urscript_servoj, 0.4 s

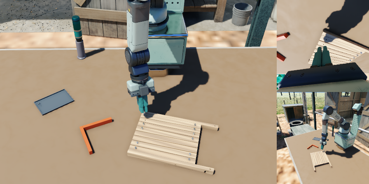R joints 9 45 -2 135 -34 -17 5, 378 -68 76, 27 10 -96, -33 95 0, 6. Camera 1209 -90 915, -74 0 -67, 1 100 0
servoj([0.1585, 0.7824, -0.0321, 2.3552, -0.5941, -0.3005, 0.0846])
rq_move(239)

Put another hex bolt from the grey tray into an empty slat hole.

servoj([0.1415, 0.7896, -0.0429, 2.3574, -0.5784, -0.3167, 0.0779])
rq_move(255)
